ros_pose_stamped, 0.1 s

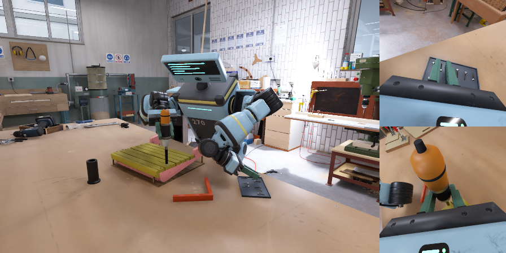R 671 181 946, 50 66 -56, 79 -61 0, 35. L 483 460 794, -48 72 -50, 84 55 0, 13. Base. Camera 1240 719 1153, -78 -59 -22, -60 80 0
right_pose: {position: {x: 0.6714, y: 0.1809, z: 0.9462}, orientation: {x: -0.792, y: -0.392, z: -0.420, w: 0.207}}
right_gripper: {position: 0.0347}
left_pose: {position: {x: 0.4826, y: 0.4598, z: 0.7944}, orientation: {x: -0.412, y: -0.762, z: -0.237, w: 0.440}}
left_gripper: {position: 0.0131}
base: {forward: 0.0000, left: 0.0000, turn_left: 0.000}

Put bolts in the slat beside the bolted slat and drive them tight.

right_pose: {position: {x: 0.6711, y: 0.1799, z: 0.9442}, orientation: {x: -0.792, y: -0.392, z: -0.420, w: 0.207}}
right_gripper: {position: 0.0000}
left_pose: {position: {x: 0.4827, y: 0.4597, z: 0.7944}, orientation: {x: -0.412, y: -0.762, z: -0.237, w: 0.440}}
